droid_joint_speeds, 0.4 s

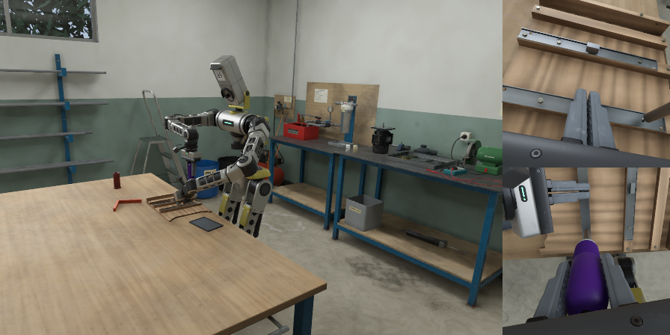R joints 87 7 -94 96 -94 86 80, 372 50 198, 1 0 -100, 17 -98 0, 33. L joints 52 38 -84 79 -60 42 -81, 447 54 50, 0 -79 -62, -100 0 1, 2. Torso joints 454. Base. Camera 1187 1719 708, -57 -78 -25, -81 58 3

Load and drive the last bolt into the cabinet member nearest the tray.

[-0.01, 0.00, -0.01, 0.00, -0.01, -0.01, 0.00, 0.78, 0.00, 0.00, 0.00, 0.00, 0.00, 0.00, 0.00, 0.94, 0.000, 0.000, 0.000, 0.000]
